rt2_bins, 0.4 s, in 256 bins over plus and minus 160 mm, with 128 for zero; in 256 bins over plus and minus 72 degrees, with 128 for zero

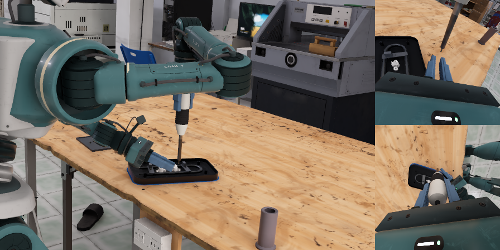R 423 -121 249, 0 0 -100, -99 -11 0, 37. L 409 -95 64, 60 -72 -36, -76 -65 2, 11. Base. Camera -485 -1133 592, 65 71 -28, 75 -66 6

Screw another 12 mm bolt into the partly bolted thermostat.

0 133 142 125 128 128 128 255 133 194 130 124 170 145 237 128 128 128
